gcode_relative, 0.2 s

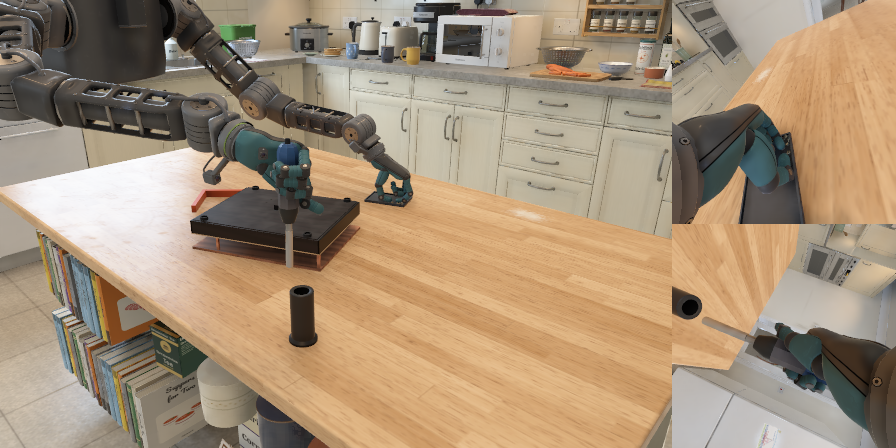R 809 -465 260, 60 -74 -31, 77 64 -4, 0, tips 63 97 79, 21 37 81, 5 31 66, -11 34 68. L 711 249 -1, 4 -14 -99, -97 -23 0, 2, tips 17 -35 107, 18 -59 108, 6 -44 75, -10 -41 66. Base. Camera 1170 -1088 521, -40 84 -38, 90 43 -1

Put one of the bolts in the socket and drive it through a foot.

T2 G91 G1 X-0.1 Y0.1 Z2.5 A0.0 B0.0 C0.0 S2.2
